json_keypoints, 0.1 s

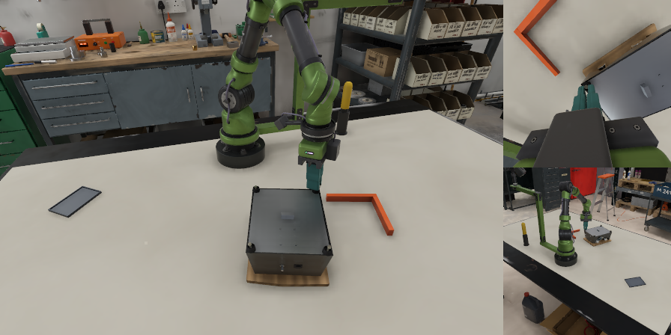R 353 111 115, 0 4 -100, 76 -65 -2, 6. Camera 825 -128 505, -82 16 -56, 22 97 -4
{"arm": {"points": [352.9, 107.1, 234.4, 343.3, 120.0, 114.8, 363.1, 102.9, 114.2]}}

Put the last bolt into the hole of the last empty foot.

{"arm": {"points": [347.7, 101.1, 233.1, 345.2, 117.7, 113.8, 360.4, 104.5, 113.3]}}
